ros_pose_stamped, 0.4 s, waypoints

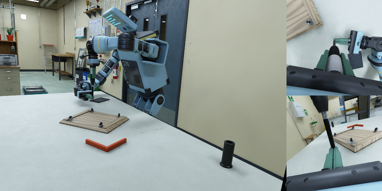R 452 90 77, -17 98 -5, 99 17 1, 1. L 450 97 233, 0 1 -100, -1 -100 -1, 31. Base. Camera 966 1506 419, -55 -81 -20, -83 55 6
right_pose: {position: {x: 0.4518, y: 0.0899, z: 0.0774}, orientation: {x: -0.464, y: -0.554, z: -0.447, w: 0.527}}
right_gripper: {position: 0.0006}
left_pose: {position: {x: 0.4501, y: 0.0967, z: 0.2327}, orientation: {x: -1.000, y: 0.003, z: 0.002, w: 0.003}}
left_gripper: {position: 0.0313}
base: {forward: 0.0000, left: 0.0000, turn_left: 0.000}

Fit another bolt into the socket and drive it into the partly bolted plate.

right_pose: {position: {x: 0.4520, y: 0.0898, z: 0.0779}, orientation: {x: -0.463, y: -0.552, z: -0.448, w: 0.529}}
right_gripper: {position: 0.0002}
left_pose: {position: {x: 0.4495, y: 0.0969, z: 0.2315}, orientation: {x: -1.000, y: 0.003, z: 0.004, w: 0.004}}
left_gripper: {position: 0.0003}
base: {forward: -0.0001, left: 0.0000, turn_left: 0.000}
